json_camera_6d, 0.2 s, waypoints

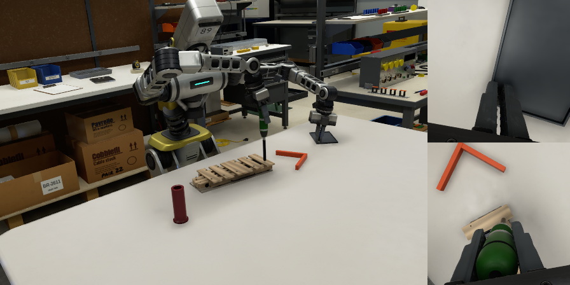R 188 -87 1453, 32 87 38, 25 31 -92, 31. L 469 -17 1780, -11 93 34, 99 11 3, 6. Base. Camera 1398, -7 -94 -34
{"right": {"position": [0.188, -0.087, 1.453], "rotation": [0.915, -0.386, 0.117, 0.248, 0.310, -0.918], "gripper": 0.031}, "left": {"position": [0.469, -0.017, 1.780], "rotation": [0.010, -0.342, 0.940, 0.994, 0.109, 0.029], "gripper": 0.006}, "base": [0.000, 0.000, 0.000]}

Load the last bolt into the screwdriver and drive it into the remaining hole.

{"right": {"position": [0.186, -0.086, 1.452], "rotation": [0.913, -0.388, 0.126, 0.259, 0.311, -0.915], "gripper": 0.021}, "left": {"position": [0.469, -0.018, 1.780], "rotation": [0.011, -0.341, 0.940, 0.994, 0.110, 0.028], "gripper": 0.000}, "base": [0.000, 0.000, 0.001]}
